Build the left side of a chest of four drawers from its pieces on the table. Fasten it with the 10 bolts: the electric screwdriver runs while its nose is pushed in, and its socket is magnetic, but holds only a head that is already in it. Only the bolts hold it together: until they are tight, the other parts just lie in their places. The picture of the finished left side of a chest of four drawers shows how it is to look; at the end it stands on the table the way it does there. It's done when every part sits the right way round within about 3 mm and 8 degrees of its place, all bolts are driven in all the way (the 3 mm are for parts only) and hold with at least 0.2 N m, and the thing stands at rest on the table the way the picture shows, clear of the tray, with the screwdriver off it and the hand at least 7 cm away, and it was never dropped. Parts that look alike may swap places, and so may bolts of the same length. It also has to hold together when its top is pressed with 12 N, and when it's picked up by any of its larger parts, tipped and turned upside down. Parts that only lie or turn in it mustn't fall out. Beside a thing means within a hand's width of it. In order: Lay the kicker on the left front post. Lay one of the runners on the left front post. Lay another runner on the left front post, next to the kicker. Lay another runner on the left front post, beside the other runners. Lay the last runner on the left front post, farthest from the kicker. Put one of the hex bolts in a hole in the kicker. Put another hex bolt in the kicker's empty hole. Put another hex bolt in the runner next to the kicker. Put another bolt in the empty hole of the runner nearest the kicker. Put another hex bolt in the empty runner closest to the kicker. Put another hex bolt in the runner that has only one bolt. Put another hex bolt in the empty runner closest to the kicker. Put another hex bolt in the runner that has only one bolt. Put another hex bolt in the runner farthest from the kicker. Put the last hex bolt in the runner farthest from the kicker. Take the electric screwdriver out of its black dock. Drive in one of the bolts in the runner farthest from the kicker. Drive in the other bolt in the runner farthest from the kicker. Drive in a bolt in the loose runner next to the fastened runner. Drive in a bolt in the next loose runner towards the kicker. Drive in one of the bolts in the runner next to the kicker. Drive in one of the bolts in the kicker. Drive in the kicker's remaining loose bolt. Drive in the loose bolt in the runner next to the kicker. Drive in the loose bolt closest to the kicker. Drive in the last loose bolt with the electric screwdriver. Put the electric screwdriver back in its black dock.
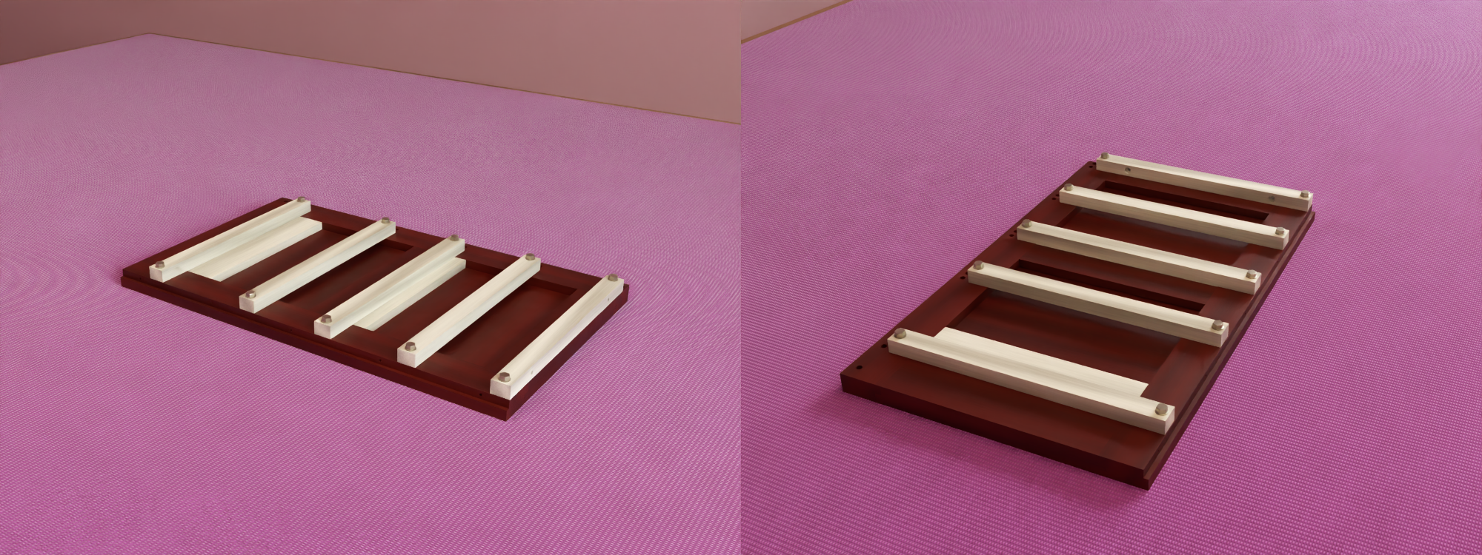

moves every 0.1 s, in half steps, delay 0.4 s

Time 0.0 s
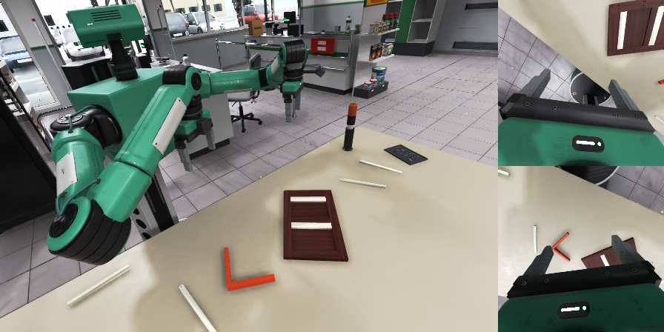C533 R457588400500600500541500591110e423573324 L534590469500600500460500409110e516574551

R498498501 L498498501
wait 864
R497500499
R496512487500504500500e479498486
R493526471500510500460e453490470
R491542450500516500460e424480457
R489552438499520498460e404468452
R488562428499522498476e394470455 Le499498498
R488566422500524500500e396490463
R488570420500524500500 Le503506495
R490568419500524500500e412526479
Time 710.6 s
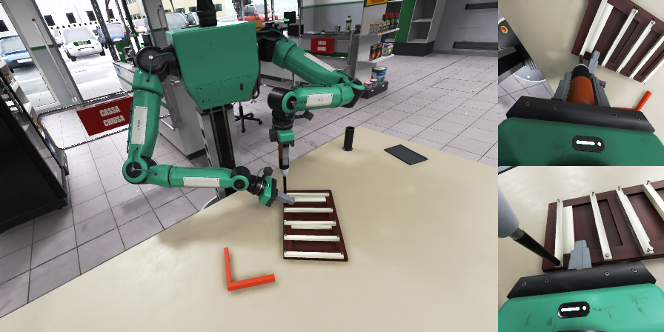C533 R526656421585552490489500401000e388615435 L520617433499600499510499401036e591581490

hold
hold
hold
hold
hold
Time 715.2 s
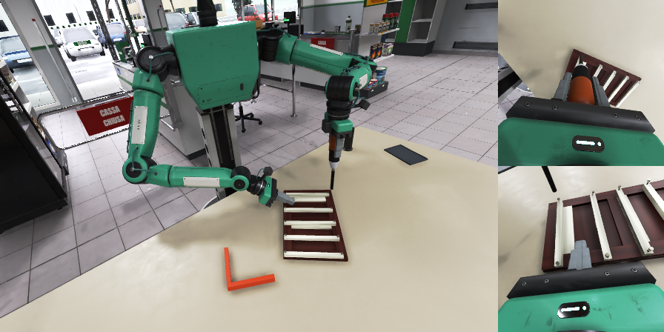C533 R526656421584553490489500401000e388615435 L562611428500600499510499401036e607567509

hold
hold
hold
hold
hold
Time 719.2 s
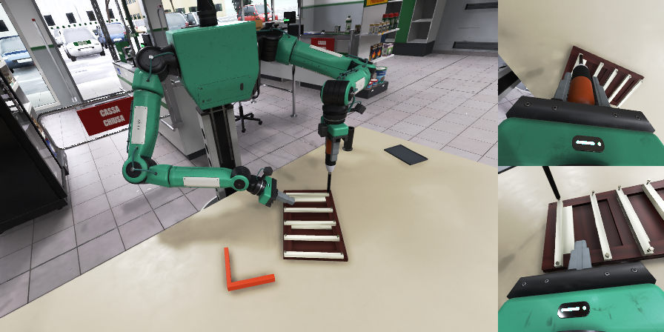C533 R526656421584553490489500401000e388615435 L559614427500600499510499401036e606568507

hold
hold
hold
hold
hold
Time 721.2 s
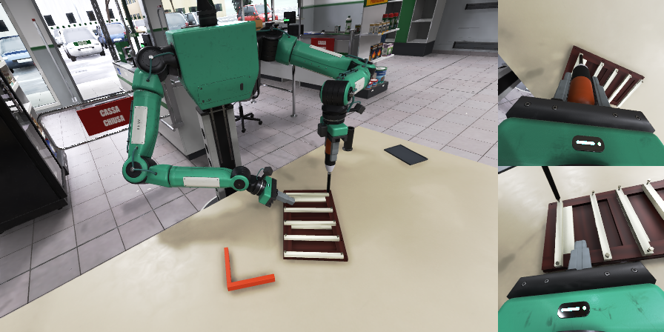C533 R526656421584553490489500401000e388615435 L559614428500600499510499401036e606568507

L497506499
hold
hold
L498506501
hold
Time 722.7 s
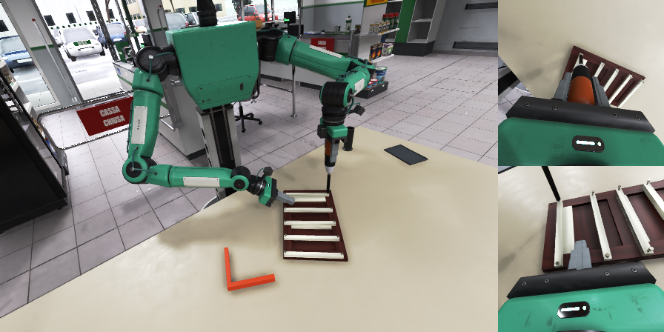C533 R526656421584553490489500401000e388615435 L559615428500600499510499401036e606569507

hold
hold
hold
hold
Le464586507
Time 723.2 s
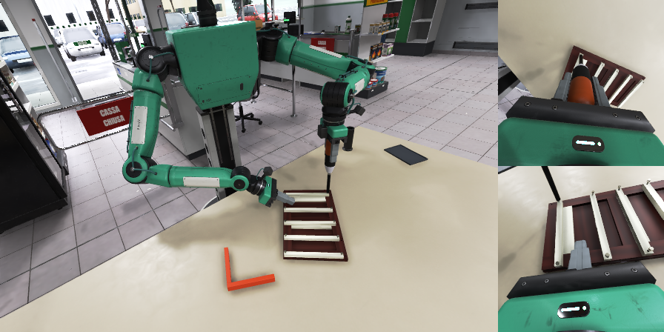C533 R526656421584553490489500401000e388615435 L559616428500600499510499401036e606569507

hold
hold
L499504498
hold
hold
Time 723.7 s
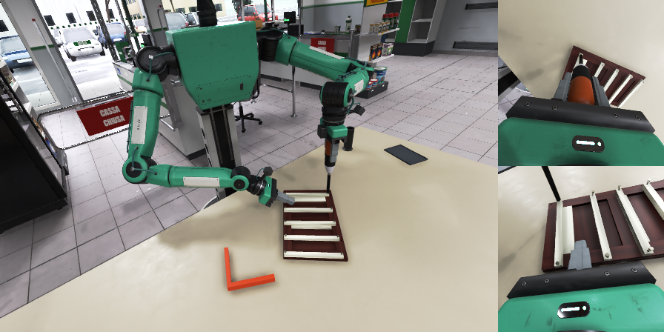C533 R526656421584553490489500401000e388615435 L559616428500600499510499401036e602580508

hold
L497506499
hold
hold
hold
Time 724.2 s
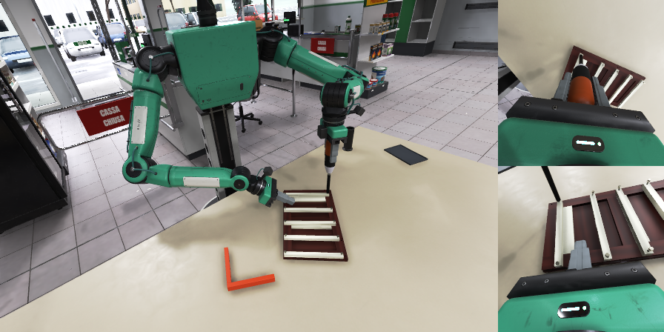C533 R526656421584553490489500401000e388615435 L559616428500600499510499401036e602580508

L497506499
hold
L499506498
hold
hold
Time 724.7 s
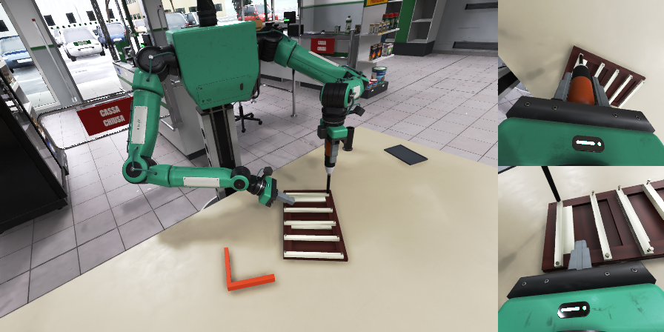C533 R526656421584553490489500401000e388615435 L559616428500600499510499401036e601580508

L497506499
hold
hold
hold
L500506500
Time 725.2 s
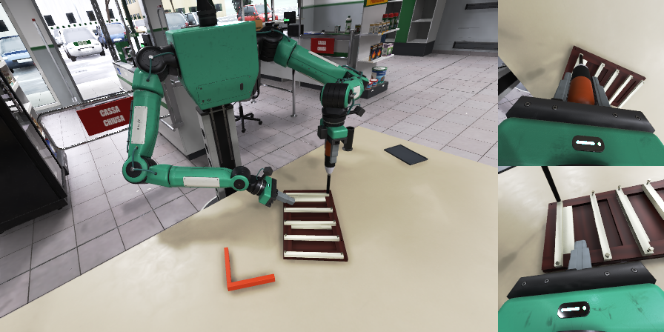C533 R526656421584553490489500401000e388615435 L559616428500600499510499401036e601580508

hold
L497506499
L497506499
hold
hold
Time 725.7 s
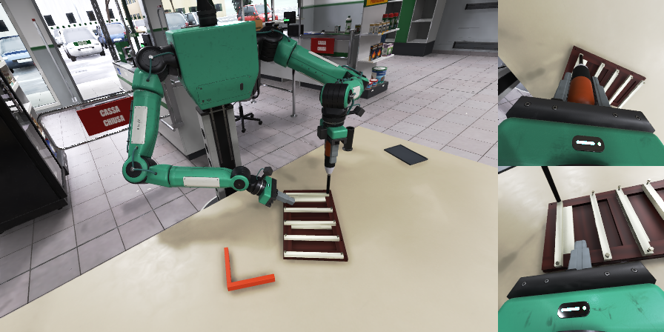C533 R526656421584553490489500401000e388615435 L559616428500600499510499401036e601580508

hold
L499506498
L497508499
hold
hold
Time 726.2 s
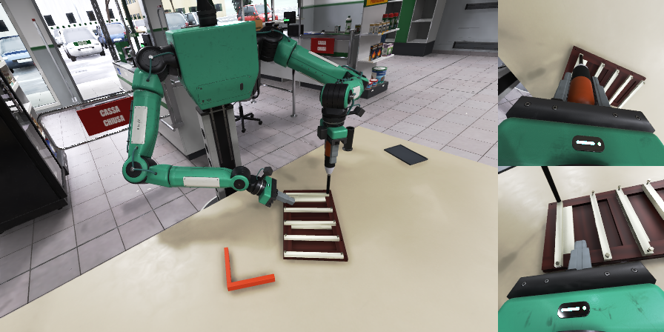C533 R526656421584553490489500401000e388615435 L559617428500600499510499401036e601580508

hold
hold
hold
hold
hold
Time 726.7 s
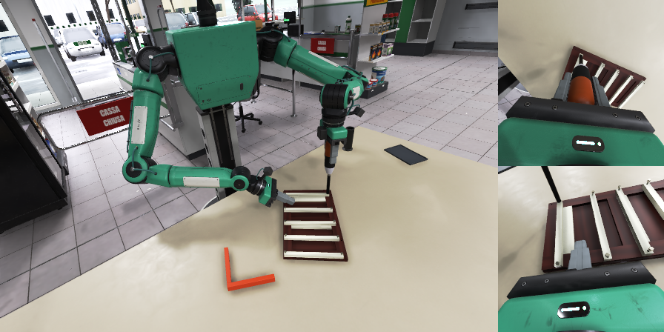C533 R526656421584553490489500401000e388615435 L559617428500600499510499401036e601580508

hold
L499506498
hold
hold
L498506501
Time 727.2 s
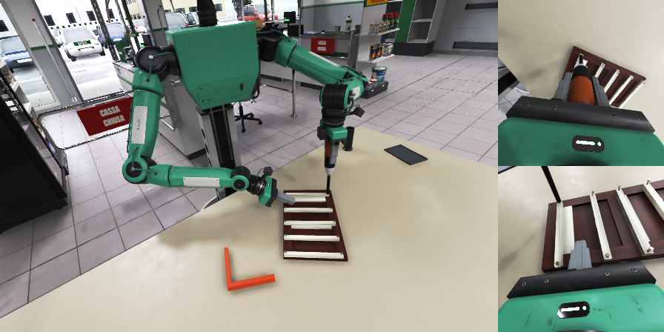C533 R526656421584553490489500401000e388615435 L559617428500600499510499401036e601580508

hold
hold
Le418624498
hold
hold
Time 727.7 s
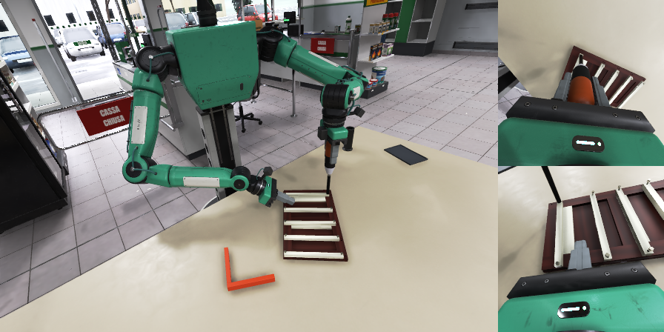C533 R526656421584553490489500401000e388615435 L559617428500600499511499401036e601580509

hold
hold
L497506499
hold
hold
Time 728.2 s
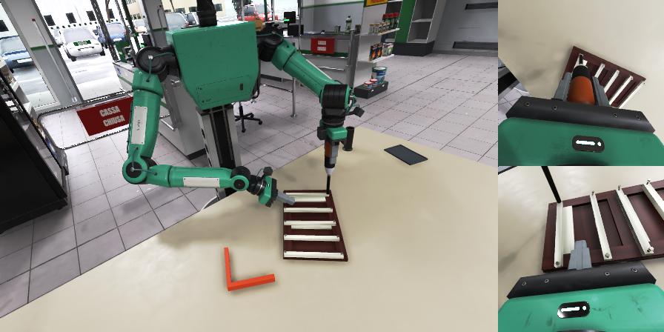C533 R526656421584553490489500401000e388615435 L559617428500600499512499401036e591596508

hold
hold
hold
hold
hold
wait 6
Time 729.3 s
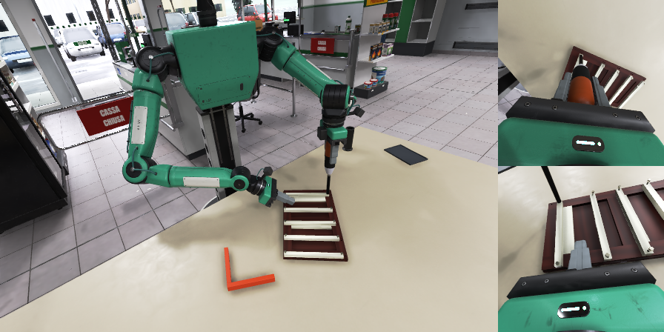C533 R526656421584553490489500401000e388615435 L559617428500600499510499401036e591595508

hold
hold
hold
hold
hold
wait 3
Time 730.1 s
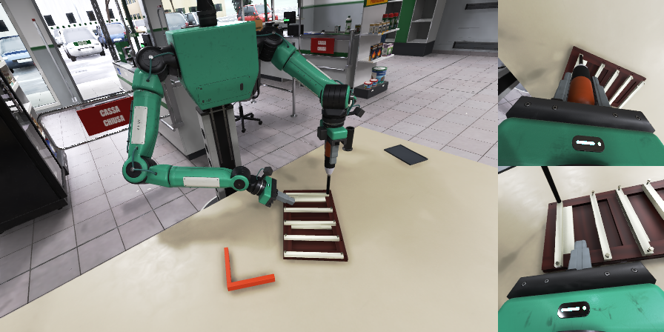C533 R526656421584553490489500401000e388615435 L559617428500600499510499401036e591595508

hold
hold
hold
hold
hold
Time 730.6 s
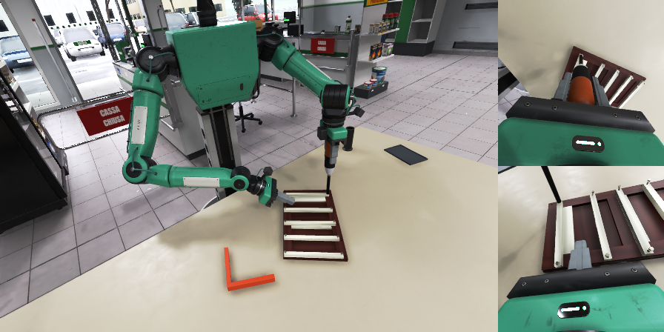C533 R526656421584553490489500401000e388615435 L559617428500600499510499401036e591595508

hold
hold
hold
hold
hold
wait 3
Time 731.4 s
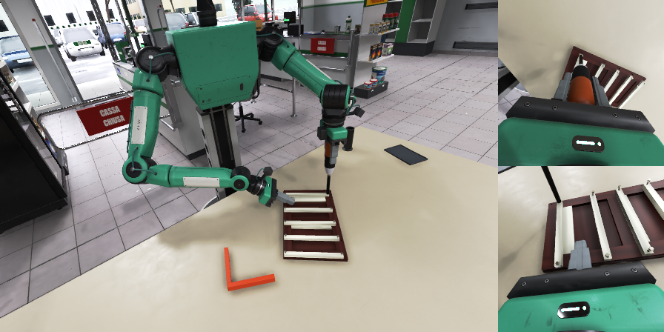C533 R526656421584553490489500401000e388615435 L559617428500600499510499401036e591595508

hold
hold
L497496499e506492500
L499478498e517474495
L498462488e526456482
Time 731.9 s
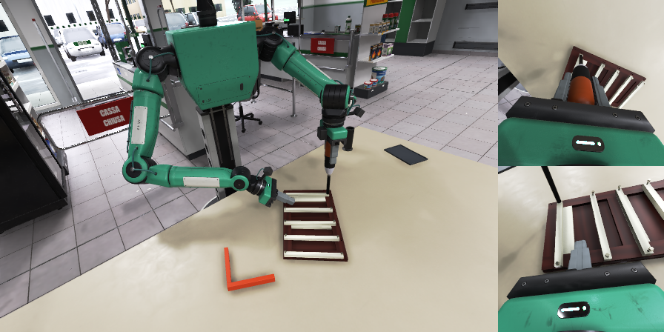C533 R526656421584553490489500401000e388615435 L559617428500600499510499401036e591595508

L499448471501500502500e525438467
L499456448e519432452
L499476429e508434443
L498492425e497444444
L500496431e493452452
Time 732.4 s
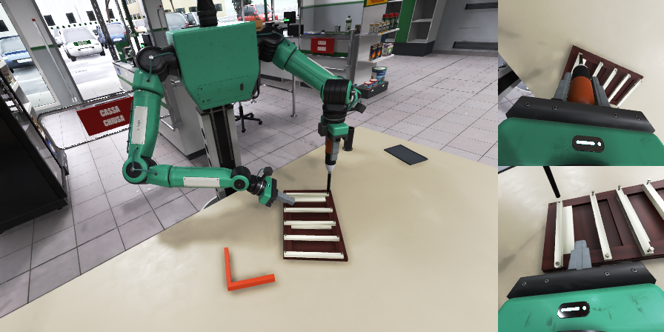C533 R526656420584553490489500401000e388615435 L559610425499600499510499401036e596587504

L499506450e492470467
R478548503 L499518475
L500520494
L497512499
hold
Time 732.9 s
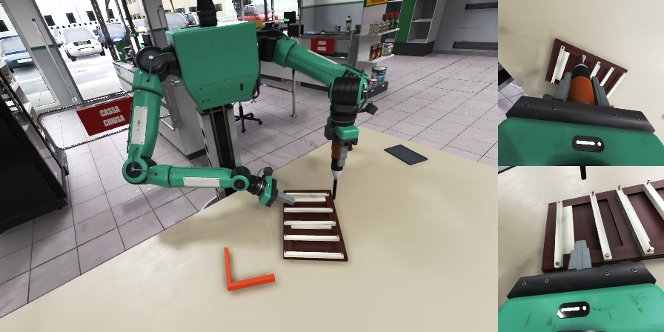C533 R526656420584553490489500401000e388615435 L559608408499600500510500401036e595573491

hold
hold
hold
hold
hold
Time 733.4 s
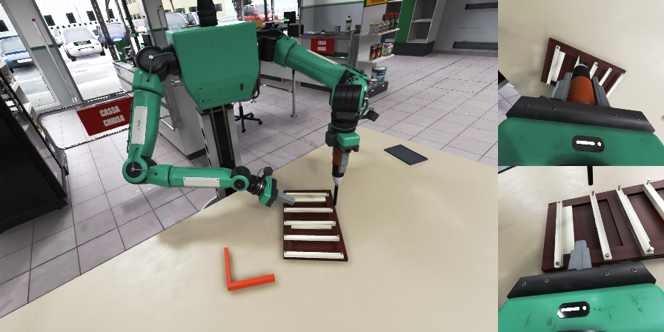C533 R526656420584553490489500401000e388615435 L559612407499600499510499401036e595574491

hold
hold
hold
hold
hold
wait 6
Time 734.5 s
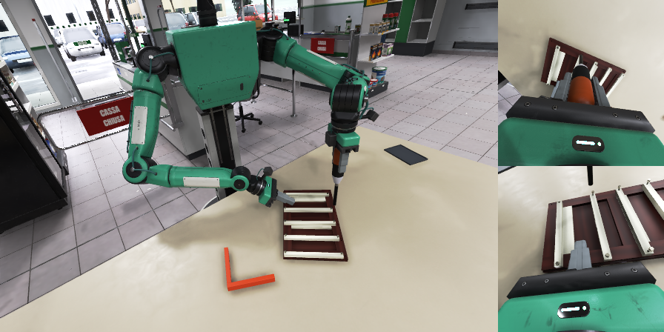C533 R526656420584553490489500401000e388615435 L559612407499600499510499401036e595574491

hold
hold
hold
hold
hold
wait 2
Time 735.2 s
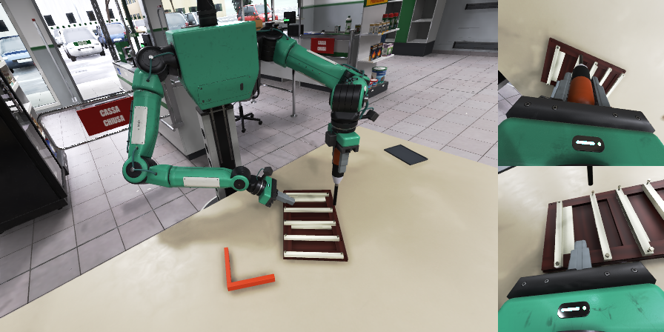C533 R526656420584553490489500401000e388615435 L559612407499600499510499401036e595574491

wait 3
L495498497
L491500497
L487502498
L487502498
L489502497
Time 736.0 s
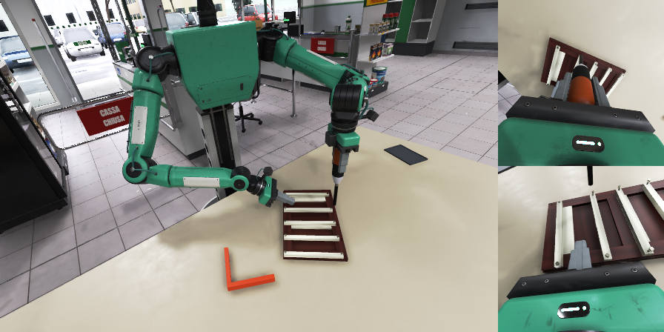C533 R526656420584553490489500401000e388615435 L559612407499600499510499401036e595574491

L495504497
L497504499
L498502501
L498500501
L499500498
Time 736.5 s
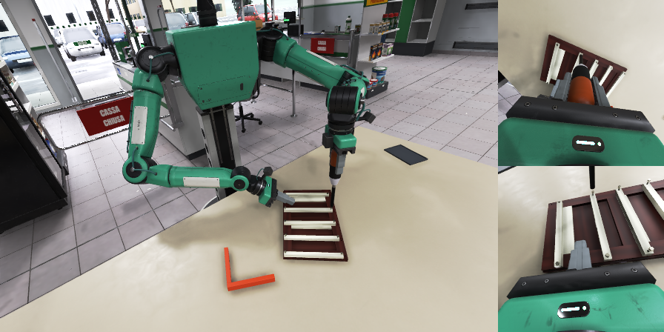C533 R526656420584553490489500401000e388615435 L557613407499600499510499401036e594575490

L499500498
L497500499
L498500501
hold
L498498501
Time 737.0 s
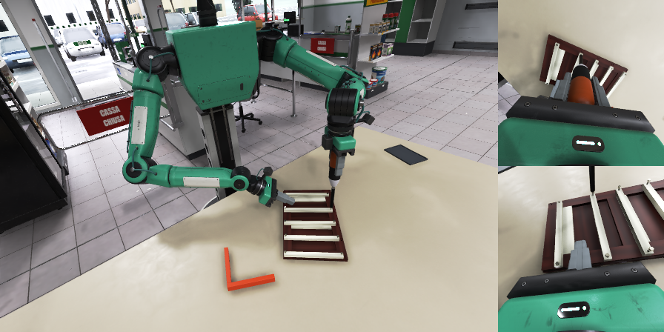C533 R526656420584553490489500401000e388615435 L557614407499600499510499401036e593575491

L498498501
hold
hold
hold
hold
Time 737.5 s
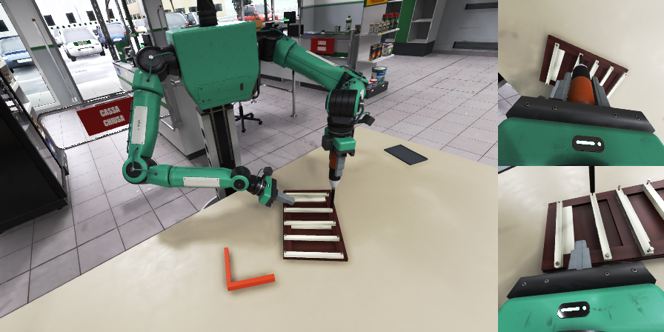C533 R526656420584553490489500401000e388615435 L557614407499600499510499401036e594576491

hold
hold
hold
hold
hold
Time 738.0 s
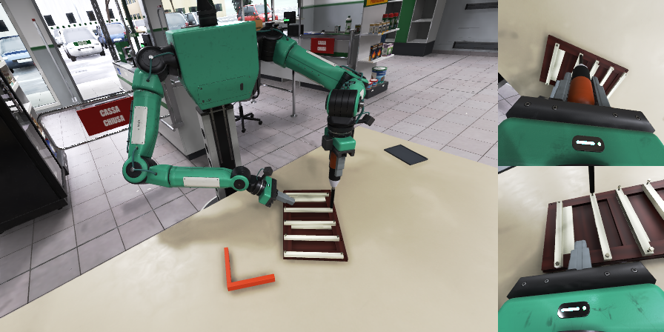C533 R526656420584553490489500401000e388615435 L557615407499600499510499401036e594576491

hold
hold
hold
hold
L497500499
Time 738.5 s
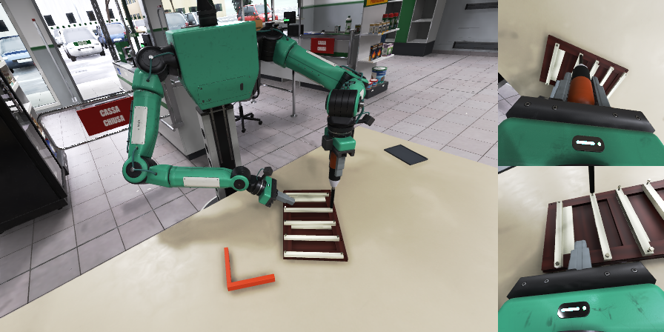C533 R526656420584553490489500401000e388615435 L557615407499600499510499401036e594576491

L497504499
L498508501
L498510501
hold
hold
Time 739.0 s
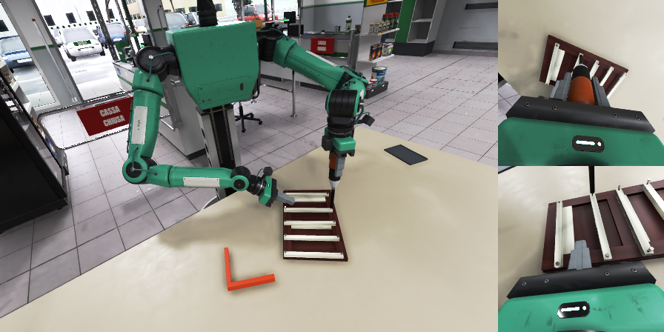C533 R526656420584553490489500401000e388615435 L557615407499600499510499401036e593576491

hold
hold
L498508501
hold
hold
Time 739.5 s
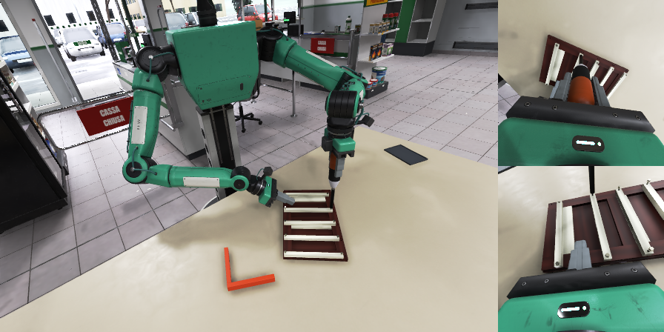C533 R526656420584553490489500401000e388615435 L557615407499600499510499401036e593576491

hold
L499508498
hold
hold
L498508501
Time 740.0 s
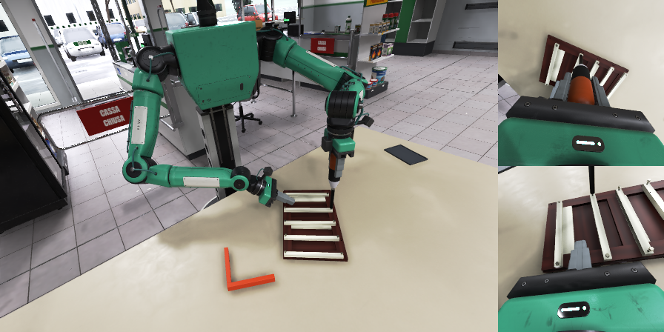C533 R526656420584553490489500401000e388615435 L557616407499600499510499401036e593576491

hold
hold
hold
hold
hold
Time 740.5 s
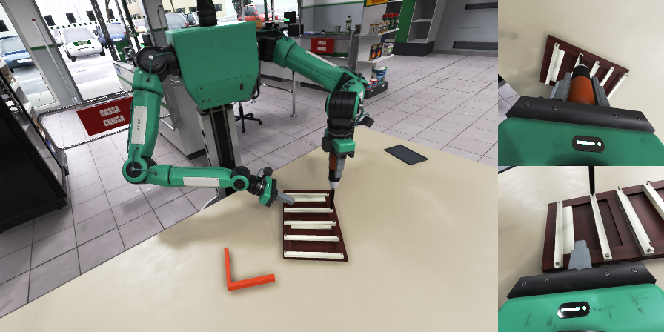C533 R526656420584553490489500401000e388615435 L557616407499600499510499401036e593576491

L498508501
hold
hold
hold
Le450582501
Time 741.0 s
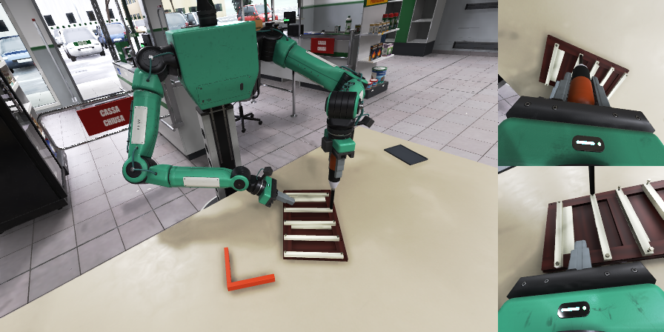C533 R526656420584553490489500401000e388615435 L557616407499600499510499401036e593576491

hold
hold
hold
hold
hold
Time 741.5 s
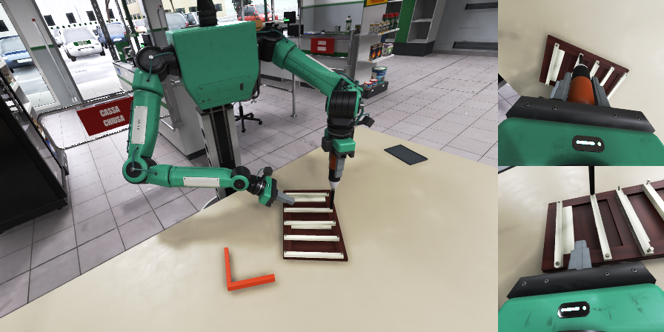C533 R526656420584553490488500401000e388615435 L557616407499600499510499401036e590582491

hold
hold
hold
hold
hold
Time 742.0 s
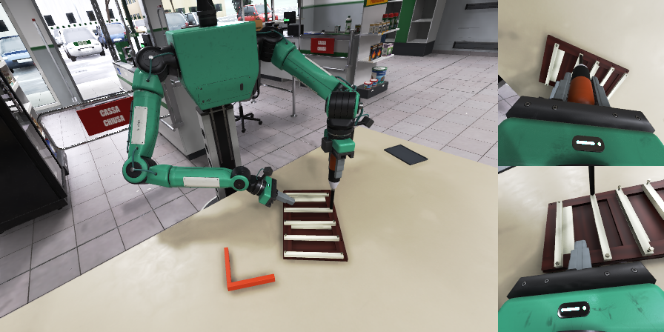C533 R526656420584553490489500401000e388615435 L557616407499600499510499401036e587587491

L500508500
hold
hold
hold
L498508501
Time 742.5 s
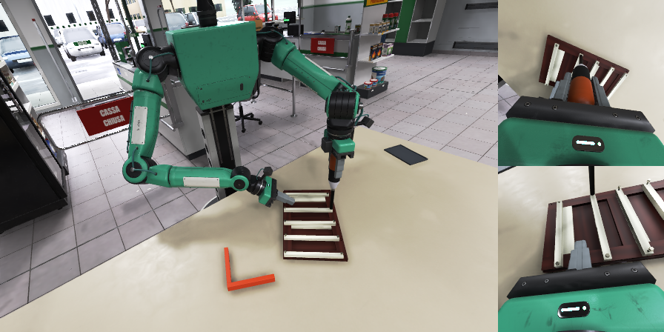C533 R526656420584553490489500401000e388615435 L557616407499600499510499401036e587587491

hold
hold
hold
hold
L498508501
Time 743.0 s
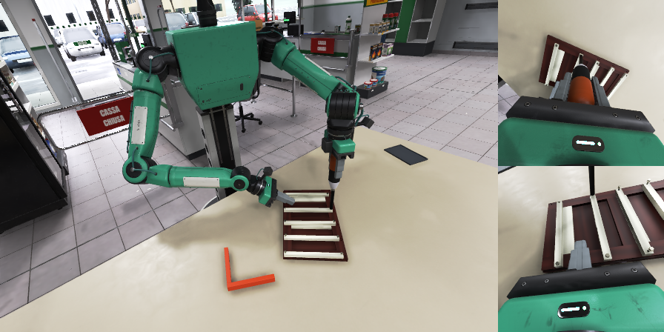C533 R526656420584553490489500401000e388615435 L557617407499600499510499401036e587587491

hold
hold
hold
L500508500
hold
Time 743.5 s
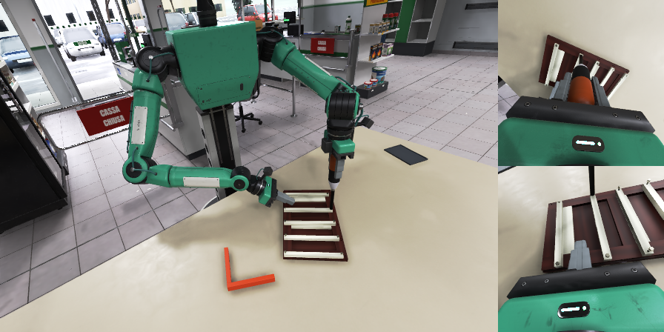C533 R526656420584553490489500401000e388615435 L557617407499600499510499401036e587587491

hold
L498508501
hold
hold
hold
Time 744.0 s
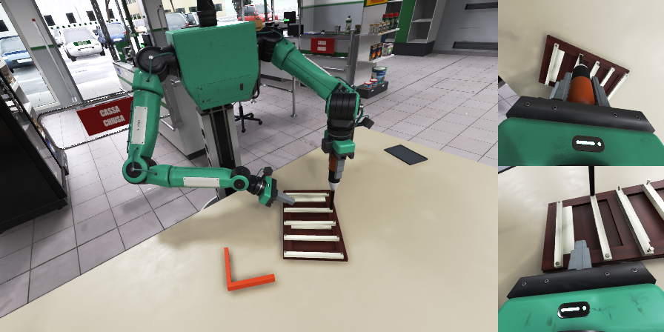C533 R526656421584553490489500401000e388615435 L557617407499600499510499401036e587587491

hold
hold
hold
Le439570498
hold
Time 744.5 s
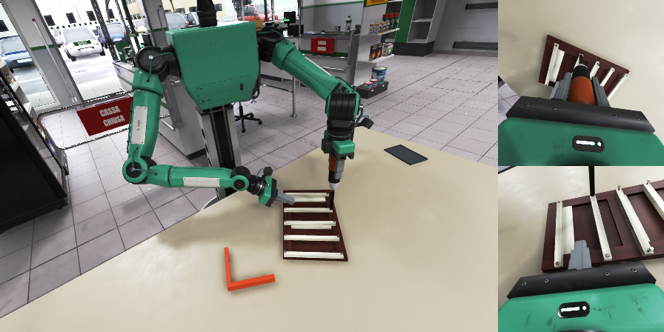C533 R526656421584553490489500401000e388615435 L557617407499600499511499401036e587587491

hold
L500504500
L498490501e510488497
L497468499e522468491
L498454480e524446476
